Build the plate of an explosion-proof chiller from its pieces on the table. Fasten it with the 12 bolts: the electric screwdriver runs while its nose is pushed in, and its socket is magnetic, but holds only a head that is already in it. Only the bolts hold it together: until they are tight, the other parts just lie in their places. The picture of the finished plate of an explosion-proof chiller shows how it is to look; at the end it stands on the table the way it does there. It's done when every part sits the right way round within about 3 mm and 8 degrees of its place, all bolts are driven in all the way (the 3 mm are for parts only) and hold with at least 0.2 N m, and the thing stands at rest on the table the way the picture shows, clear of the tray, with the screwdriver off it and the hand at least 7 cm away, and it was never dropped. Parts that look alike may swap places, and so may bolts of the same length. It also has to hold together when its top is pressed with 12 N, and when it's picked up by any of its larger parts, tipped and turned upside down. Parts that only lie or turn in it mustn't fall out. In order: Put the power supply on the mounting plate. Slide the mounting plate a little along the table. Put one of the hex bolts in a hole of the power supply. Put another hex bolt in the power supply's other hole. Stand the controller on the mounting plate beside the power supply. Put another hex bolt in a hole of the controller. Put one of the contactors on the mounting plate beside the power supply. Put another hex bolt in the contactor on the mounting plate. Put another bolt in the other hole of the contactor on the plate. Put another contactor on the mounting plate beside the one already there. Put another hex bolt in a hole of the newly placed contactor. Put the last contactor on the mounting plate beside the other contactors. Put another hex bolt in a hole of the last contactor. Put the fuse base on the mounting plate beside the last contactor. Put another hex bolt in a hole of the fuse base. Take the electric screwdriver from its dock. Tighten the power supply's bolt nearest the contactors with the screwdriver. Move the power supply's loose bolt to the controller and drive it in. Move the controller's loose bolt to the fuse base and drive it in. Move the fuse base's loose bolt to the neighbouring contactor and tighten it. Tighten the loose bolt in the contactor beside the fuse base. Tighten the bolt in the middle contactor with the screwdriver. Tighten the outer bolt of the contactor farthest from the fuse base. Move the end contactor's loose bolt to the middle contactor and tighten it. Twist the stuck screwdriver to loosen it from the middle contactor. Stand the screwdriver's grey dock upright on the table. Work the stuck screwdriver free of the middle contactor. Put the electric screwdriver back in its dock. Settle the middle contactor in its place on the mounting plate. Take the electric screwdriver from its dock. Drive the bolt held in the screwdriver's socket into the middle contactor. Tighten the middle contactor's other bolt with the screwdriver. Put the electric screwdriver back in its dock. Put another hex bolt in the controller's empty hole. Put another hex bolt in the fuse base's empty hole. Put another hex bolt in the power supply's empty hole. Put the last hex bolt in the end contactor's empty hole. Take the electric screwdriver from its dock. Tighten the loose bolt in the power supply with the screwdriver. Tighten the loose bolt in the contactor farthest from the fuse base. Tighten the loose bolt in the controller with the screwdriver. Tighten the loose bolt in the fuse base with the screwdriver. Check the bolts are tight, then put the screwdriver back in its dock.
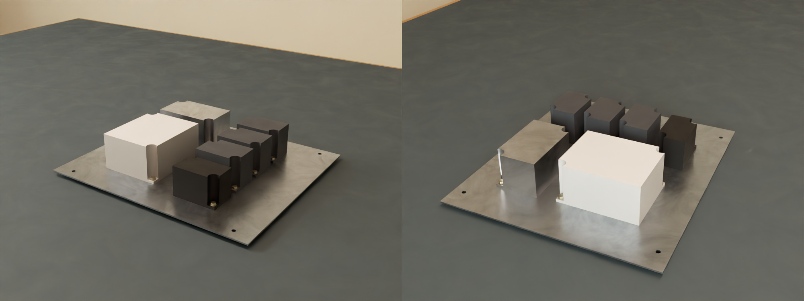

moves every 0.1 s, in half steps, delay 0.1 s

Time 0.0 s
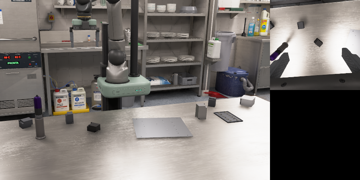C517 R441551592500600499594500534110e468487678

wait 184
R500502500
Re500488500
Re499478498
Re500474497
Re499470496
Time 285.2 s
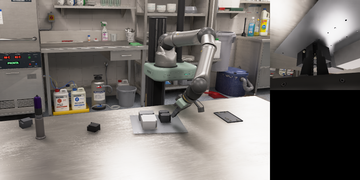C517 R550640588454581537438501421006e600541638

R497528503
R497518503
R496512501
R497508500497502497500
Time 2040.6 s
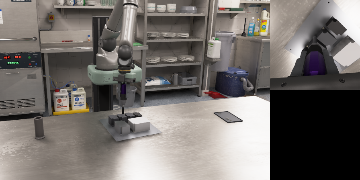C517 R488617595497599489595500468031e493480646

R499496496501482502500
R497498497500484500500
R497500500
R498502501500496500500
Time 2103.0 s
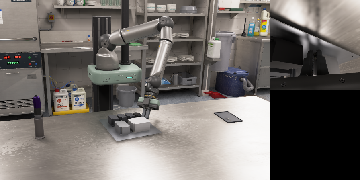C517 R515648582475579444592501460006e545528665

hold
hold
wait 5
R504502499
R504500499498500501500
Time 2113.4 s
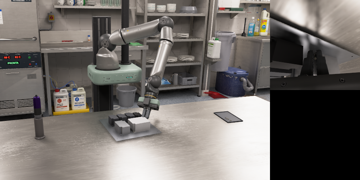C517 R515648582475579444592501460006e545528665

R498504501502500499500
hold
hold
hold
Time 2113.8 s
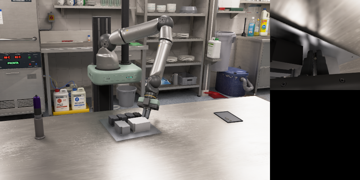C517 R515648582476580445592500460006e544527663

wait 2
R500502503
R500500503498500501500
R501498502497500503500
R501498502
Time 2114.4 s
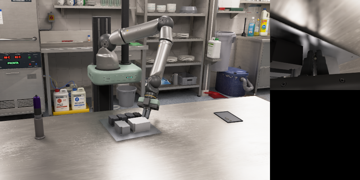C517 R515648582476579444592501461006e545527664

R501500502
R501504502502500499500
R501506502503500497500
R501506502504500499500
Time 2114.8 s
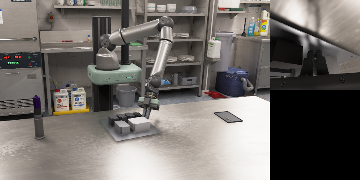C517 R515647582475579444592501460006e545528665

hold
hold
hold
hold
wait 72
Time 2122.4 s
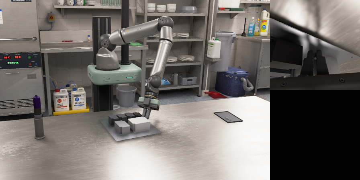C517 R515648582475580445592501460006e545527664

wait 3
R501504502503500497500
R501504502506500498500
R501504502506500498500
R501504502506500498500
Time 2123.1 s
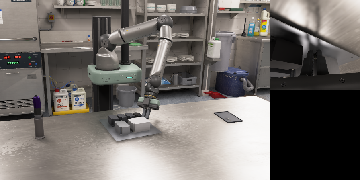C517 R515648582476581447592501460006e543526662

R501502502
R501502502504500499500
R500502500
R500502500503500497500
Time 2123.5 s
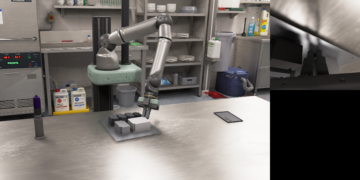C517 R515648582477583449592501460006e542524659

hold
R500502500500500500500
hold
hold
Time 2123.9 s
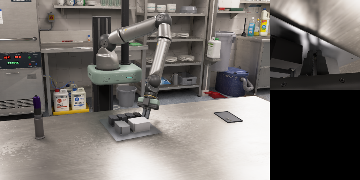C517 R515648582477583449592501460006e541523658

hold
R500502500500500500514
R500502500500500500503
hold
R501500502
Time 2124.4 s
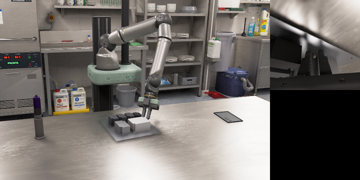C517 R515648582477583449592501460008e541523658

R503498503
R502494506
R503488510
R506480513
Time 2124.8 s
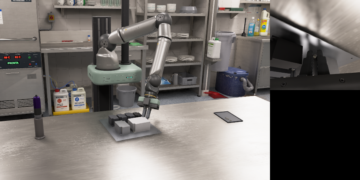C517 R515647583477583449592501460008e541522659

R508472512
R508466512
R505466512
R502472509
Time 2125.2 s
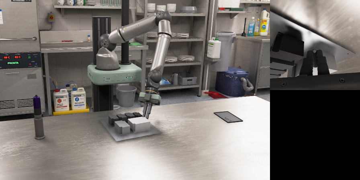C517 R517641586478583449592501460008e541518665

R501480504
hold
R500498500
R500500500
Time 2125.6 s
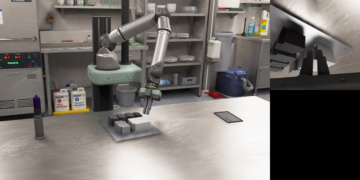C517 R517637587478583449592501460008e540514668

hold
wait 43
R500496500
R501488502502500499500
R504480499506500498500
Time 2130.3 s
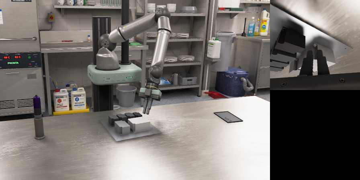C517 R517636587477583449592501460008e540514668

R509472492513500494500
R516470481523498491500
R520472470537496485500
R525476461546496480522
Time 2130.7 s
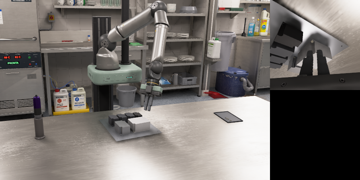C517 R519631585481589458592501461008e532505662

R525482455547496478500
R523486462543496479500
R516490473531498484500
R511494485519498492500
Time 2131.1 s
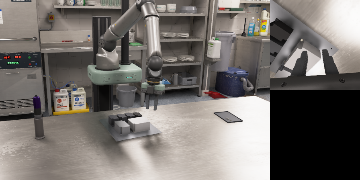C517 R524627576496599490593500464030e512498638

hold
hold
R500500500
hold
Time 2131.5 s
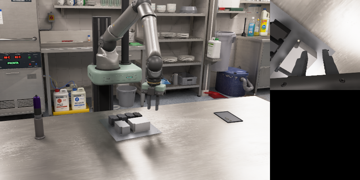C517 R526626574500600498593500464030e509500633

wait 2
B500502500
B500509500
B501518500
B501528500
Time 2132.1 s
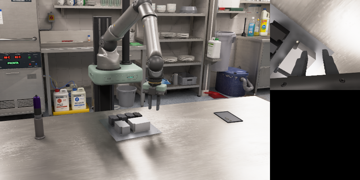C517 R528626575500600498593499464030e510500634

B500536500
B500544500
B500550500
B501556500
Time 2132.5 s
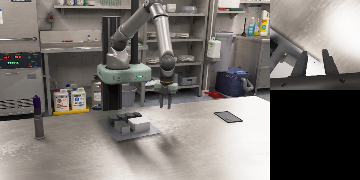C517 R544626580500600498593499464030e525500638

B501560500
B501564500
B501566500
B500567500
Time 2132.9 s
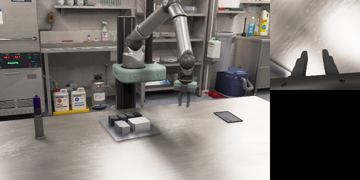C517 R571626589500600498593499464030e550500647

B501567500
B501566500
B500564500
B501560500
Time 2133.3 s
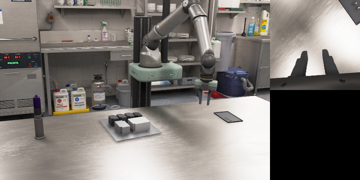C517 R603626600500600498593500464030e586500658

B501555499
B500549499
B501542500
B501534500
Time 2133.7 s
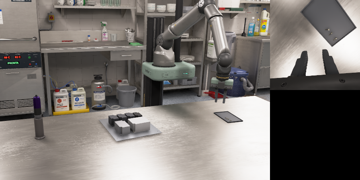C517 R622626606500600498593500464030e603500664

B500526500
B500518500
B500509500
hold
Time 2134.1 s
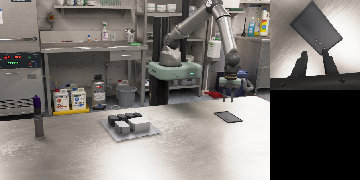C517 R632626609500600498593500464030e615500668

hold
hold
hold
hold
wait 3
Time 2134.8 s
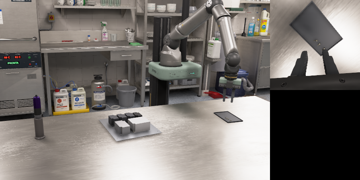C517 R632626609500600498593500464030e615500668

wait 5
R500502500
R500512500
R503524500
R505540503
R504550505
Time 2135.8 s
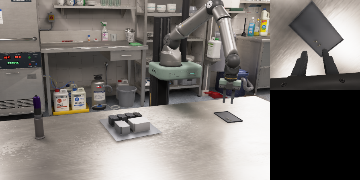C517 R632630609500600498593499464030e616503666

R503554500
R502552499
R501538502
R500522503
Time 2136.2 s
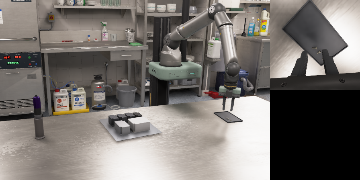C517 R633640609500600498593500464030e618509662

R500510500
hold
hold
hold
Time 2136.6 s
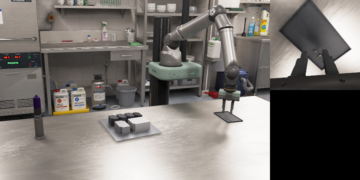C517 R633643609500600498593499464030e619511661

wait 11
R500502500500500500497
R498506501
R498512501500502500497
R498518501500504500500
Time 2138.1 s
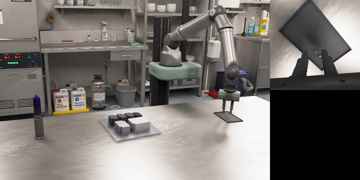C517 R633644609500600498593499464024e619511660

R500522500500502500497
R499520498500502500500
R499518498500502500497
R498514501
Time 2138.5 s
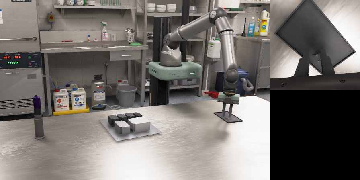C517 R632649609500600498592500462018e619514659

R498510501
R500506500
R500504500
hold
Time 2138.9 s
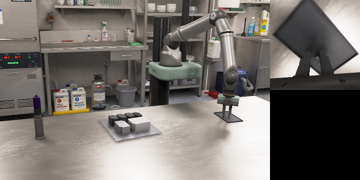C517 R632651609500600498592499462018e619516658

R498502501500500500497
hold
R500502500500500500497
hold
R500502500500500500497
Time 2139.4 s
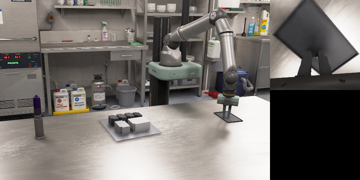C517 R632651610500600498592499462013e619516658

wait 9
R500498500
R500492500
R500484500500494500500
R500480503500486500500
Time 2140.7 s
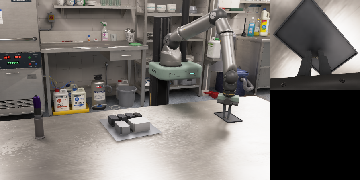C517 R632650610500600498593499462013e619515658

R497482505500472500500
R496488508500460500500
R498494510500448500500
R496498511500440500500
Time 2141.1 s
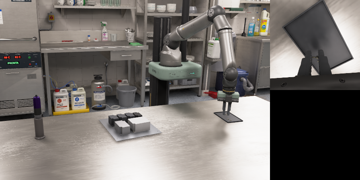C517 R632646611500600498599499487013e617511658

R496498511500436500500
R495498512500436500500
R496500514500438500500
R496502511500438500500
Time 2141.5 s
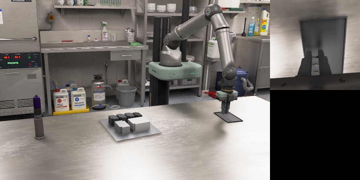C517 R631646615501600498594499535013e612509656

R496502511500436500500
R495500512500436500500
R495498512500438500500
R496500511500438500500
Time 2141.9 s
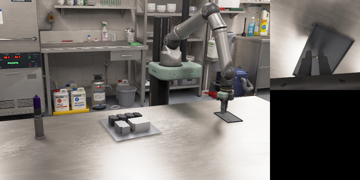C517 R631646619502600499565499576013e607508654

R495500512500438500500
R495498512500438500500
R496498511500436500500
R496502511500438500500
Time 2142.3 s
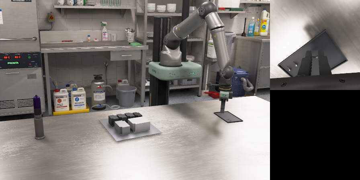C517 R629646622502600500522500598013e602507652

R495506512500444500500
R495508510500454500500
R496514508500468500500
R497518505500480500500
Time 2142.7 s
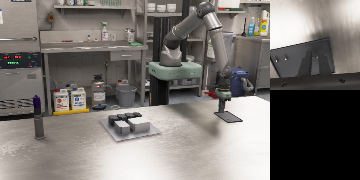C517 R627647625502600501482500598013e599507650

R500516503500490500500
R500514500
R500510500
R500504500
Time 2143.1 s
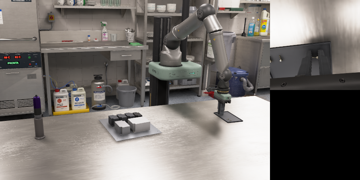C517 R627651626502600501475500597013e599509649

hold
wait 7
R500500500500500500505
hold
hold
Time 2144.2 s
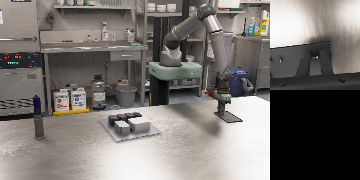C517 R627651626502600501475500597018e600510649

hold
R500498500
R500492500
R500482497500504500500
R500476494500512500500
R504476489500524500500
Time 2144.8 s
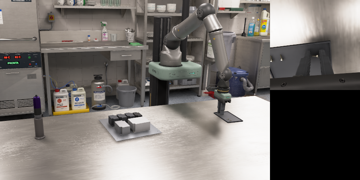C517 R627649625502600501477500597018e599508649

R507482481500538500500
R508490472500550500500
R510494468500560500500
R510498468501564502512
